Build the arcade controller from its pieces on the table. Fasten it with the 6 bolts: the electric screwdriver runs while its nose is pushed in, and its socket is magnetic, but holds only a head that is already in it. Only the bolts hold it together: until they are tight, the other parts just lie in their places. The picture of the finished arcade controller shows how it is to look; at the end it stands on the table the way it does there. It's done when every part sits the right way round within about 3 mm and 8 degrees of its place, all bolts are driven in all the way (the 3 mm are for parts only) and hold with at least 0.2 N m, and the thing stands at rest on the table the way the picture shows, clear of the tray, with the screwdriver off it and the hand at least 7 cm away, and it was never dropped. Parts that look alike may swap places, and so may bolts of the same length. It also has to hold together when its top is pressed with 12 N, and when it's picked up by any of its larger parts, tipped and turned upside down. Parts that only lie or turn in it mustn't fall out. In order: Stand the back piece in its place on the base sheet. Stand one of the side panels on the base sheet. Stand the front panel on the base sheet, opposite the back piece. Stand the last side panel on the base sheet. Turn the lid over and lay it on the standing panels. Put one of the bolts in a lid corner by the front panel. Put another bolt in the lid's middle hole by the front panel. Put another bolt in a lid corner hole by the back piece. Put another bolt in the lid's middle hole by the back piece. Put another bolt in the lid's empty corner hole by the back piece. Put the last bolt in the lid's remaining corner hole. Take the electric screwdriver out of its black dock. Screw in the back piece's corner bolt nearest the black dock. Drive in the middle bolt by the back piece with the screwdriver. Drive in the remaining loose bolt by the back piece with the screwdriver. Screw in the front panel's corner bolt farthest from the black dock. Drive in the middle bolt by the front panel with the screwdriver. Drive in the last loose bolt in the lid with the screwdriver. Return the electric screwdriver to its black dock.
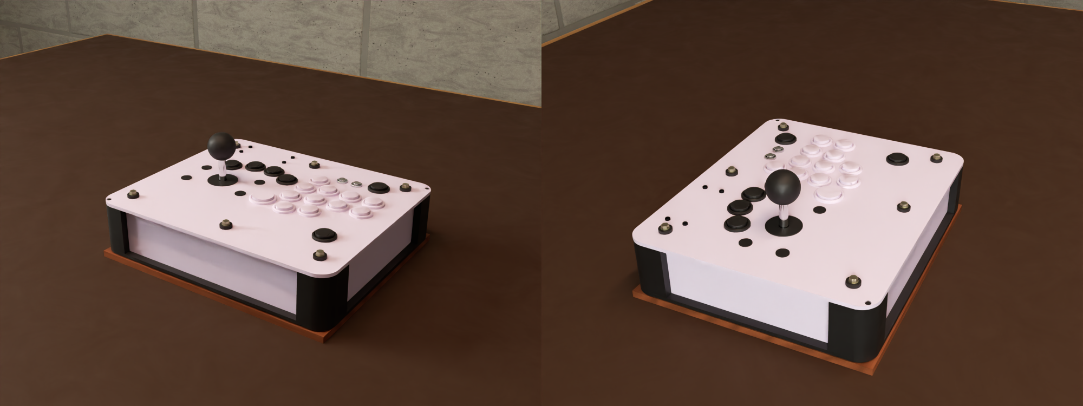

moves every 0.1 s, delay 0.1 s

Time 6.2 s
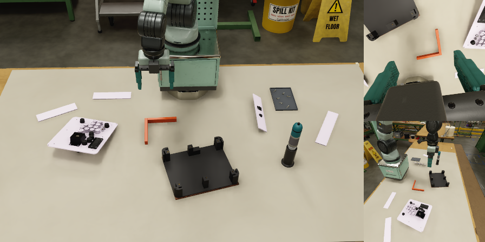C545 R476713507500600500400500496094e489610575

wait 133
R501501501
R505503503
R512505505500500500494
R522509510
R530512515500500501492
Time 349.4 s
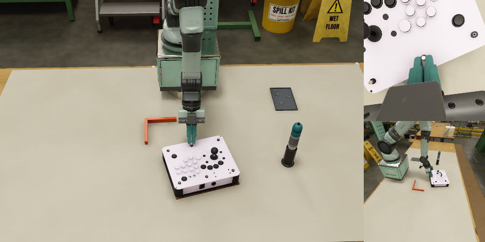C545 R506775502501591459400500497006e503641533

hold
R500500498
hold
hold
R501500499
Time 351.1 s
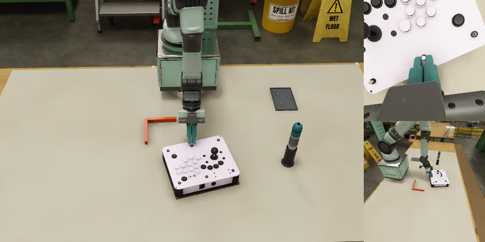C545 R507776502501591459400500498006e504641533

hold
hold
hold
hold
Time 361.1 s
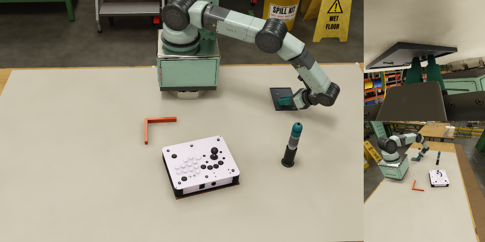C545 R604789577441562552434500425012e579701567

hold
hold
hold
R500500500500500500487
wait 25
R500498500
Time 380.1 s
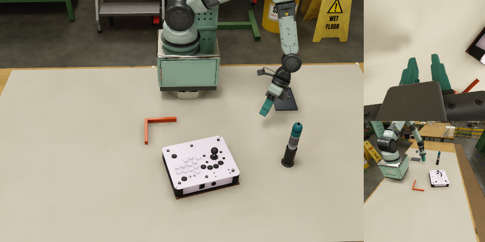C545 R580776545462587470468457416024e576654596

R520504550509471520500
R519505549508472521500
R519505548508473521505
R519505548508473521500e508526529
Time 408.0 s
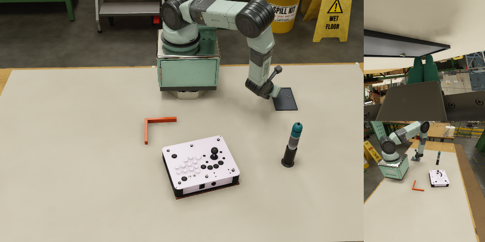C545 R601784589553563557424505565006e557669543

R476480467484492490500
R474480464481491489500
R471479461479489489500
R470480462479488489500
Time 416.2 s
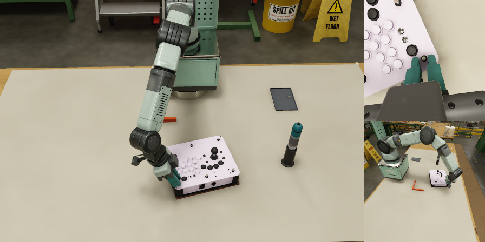C545 R494777457541591501503500400014e491672516

hold
hold
hold
hold
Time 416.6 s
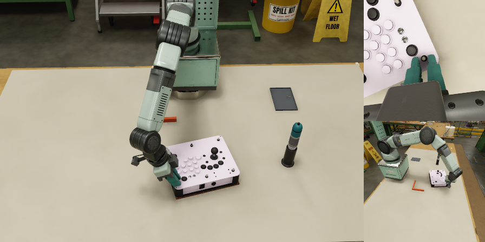C545 R494777457541591501503500400014e490672516

hold
hold
hold
hold
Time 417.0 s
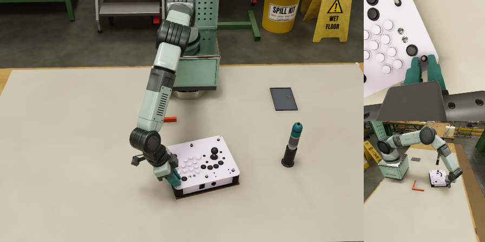C545 R494777457541591501503500400014e490672516

hold
hold
hold
hold
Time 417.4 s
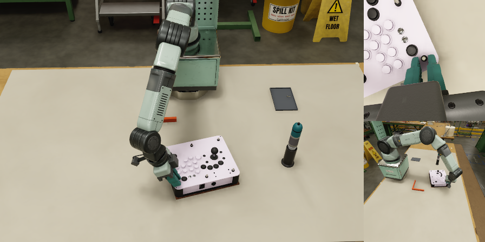C545 R494777457541591501503500400014e491672516

hold
hold
hold
hold
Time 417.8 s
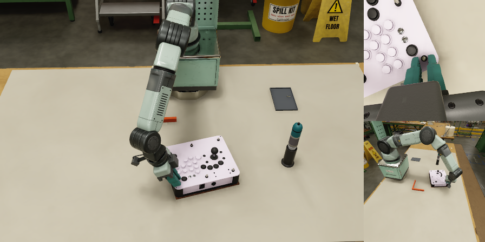C545 R494777457541591501503500400014e491672516

hold
hold
hold
hold
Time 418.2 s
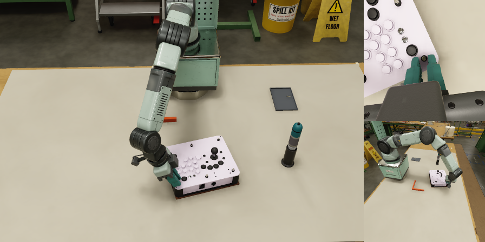C545 R494777457541591501503500400014e491672516

hold
hold
R500498500
R500496500
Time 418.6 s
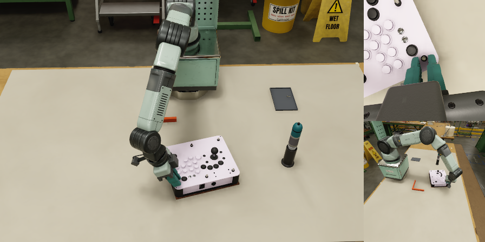C545 R494777457541591501503500400014e491672516

R501492501500499500500
R504488503500498501500
R510483508500496502500
R516479513499493503504
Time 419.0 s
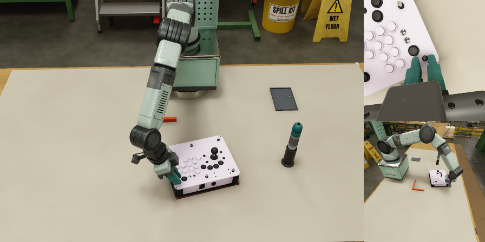C545 R495774458540591502504500400014e491669517

R524478519499488505500
R531478524499485506500
R535479527499483507500
R536481530499482507500
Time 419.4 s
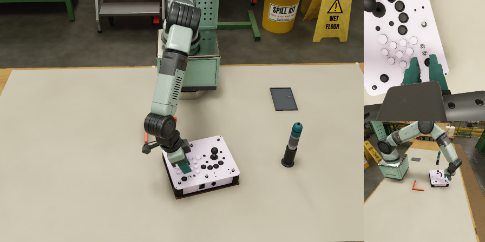C545 R504765465534594506519499402018e500657522

R537482532498481508500e536471523
R536483534497480508500
R534485535496479507500
R535487536496478507500
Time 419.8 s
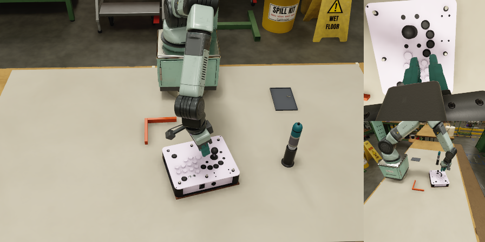C545 R521756480519598510548499412018e516642535

R534489536495478508500
R534491537494477508504e530479534
R532493536493477507500
R532494538492476506500
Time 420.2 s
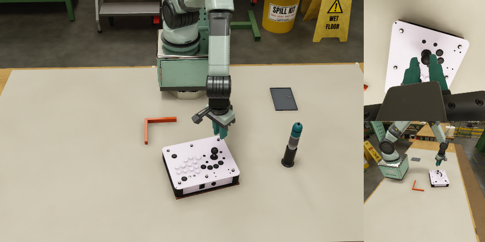C545 R533753493508599507570499429022e525634544

R531496538492475506500
R532499539491473506500
R533502539489472505500
R532504538489472503500
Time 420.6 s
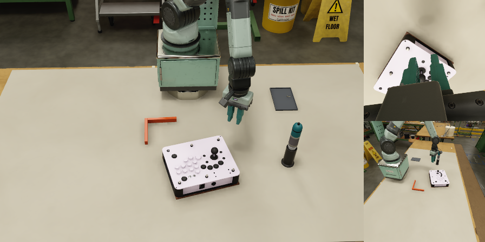C545 R548751511498600494593500464022e536626563

R533507540488471502500
R531509540488470501505
R531512539488470500500
R532514538487469498503
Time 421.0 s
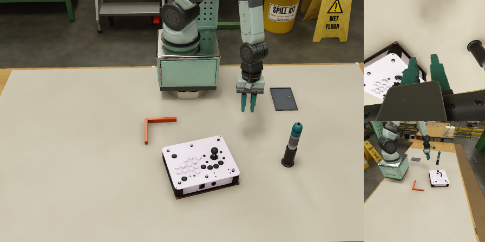C545 R560754525500598478600499500022e542625573

R533516538487469496500
R534518539488468495500e530515529
R535519538488468494500
R537520537489468493500
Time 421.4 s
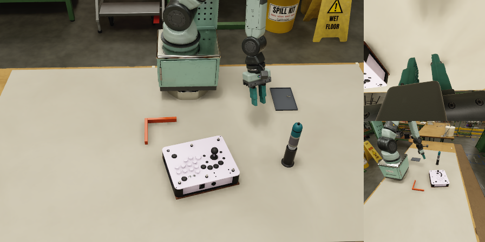C545 R573760541518592465590499543025e554629587

R537520538490468491500
R536519539491469490500e532534525
R537520542492469489500e533540532
R537519541494469488500e531544535
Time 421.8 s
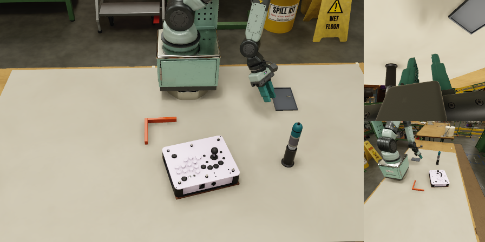C545 R588768557544583466562500579025e567641598

R537517540495470488500e526544534
R538515541496471488500e521542530
R537513539498473488500e516540528
R533512536499475489500e513539526
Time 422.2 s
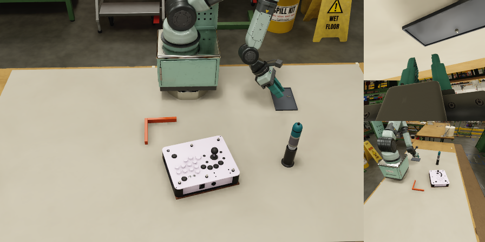C545 R605776576570570487518500598025e579662615

R525512528500481492500e509535524
R519511520500486494500
R511509512500492496500
R505507505
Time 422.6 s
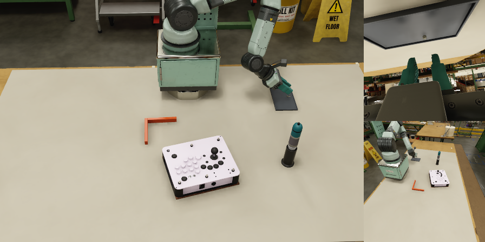C545 R615781587578562506493500600025e582673621

R501505501
R500502499500500500500
hold
hold
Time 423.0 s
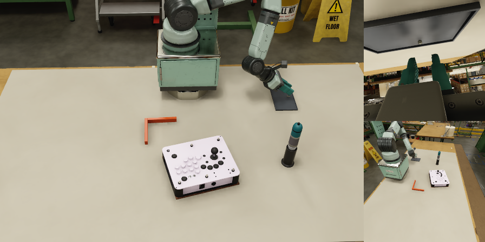C545 R616782588578562507492500600025e583675621

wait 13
R500500500500500500503
R500501500
R500503500500500500495
R500505500
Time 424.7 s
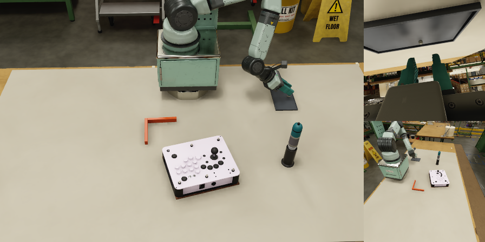C545 R615783587578562507492500600028e583675621

R499505500500500500489
R499505500
R500505500
R500505500
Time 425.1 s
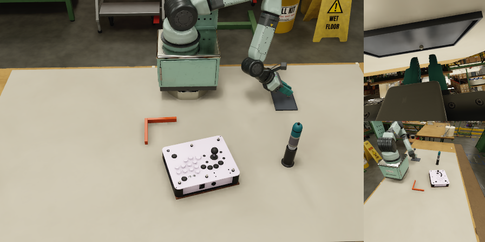C545 R615785587578562507492500600017e583677621

R500506500500501500495
R500506499
R500505499
R500504499
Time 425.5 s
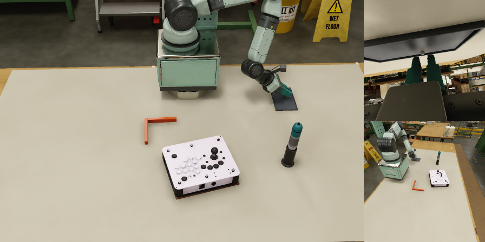C545 R615787587578562506492500600012e584679621

hold
R500502500
R500502500
R500502500
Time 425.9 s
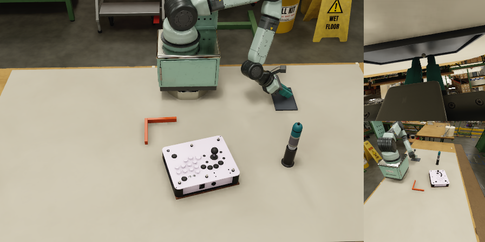C545 R615788587578562506492500600012e584681621

R500502500
R500502500
R499502500
hold
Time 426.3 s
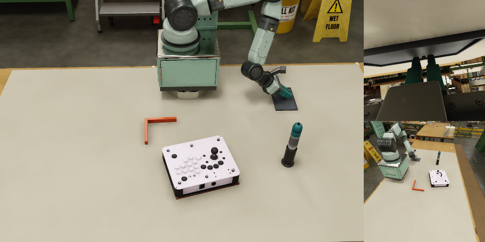C545 R615789587579562506492500600012e584681620

R500500500
hold
hold
hold
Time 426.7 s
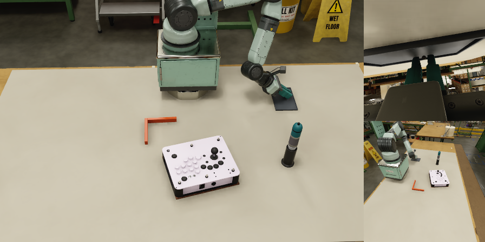C545 R615789587578562506492500600012e584681620

hold
hold
hold
R500500500500500500488
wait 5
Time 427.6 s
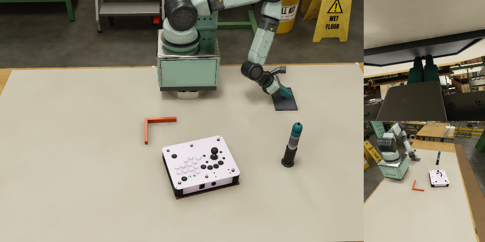C545 R615789587579562506492500600006e584681620

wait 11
R500498500
R499495500e498500508
R498492495501502500500e498499511
R496490490504505501500
R492487480508511501500
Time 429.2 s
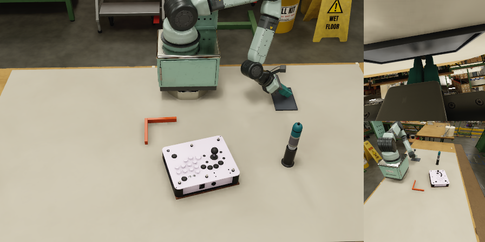C545 R615787586578562506493499600006e584681623

R486487472511517502500
R480489463515522503500e500482466
R476492458518525503500
R473493454520528503500e495480447
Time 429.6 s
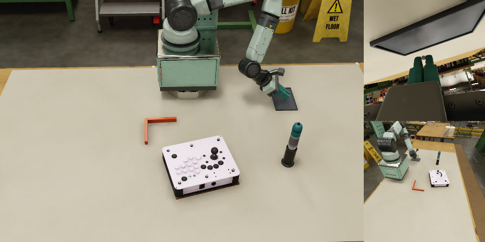C545 R608782573577564497520481596006e584673609

R472493456520529502500e491476444
R471492458519530501500
R469491459519530500500
R468491461519529500500
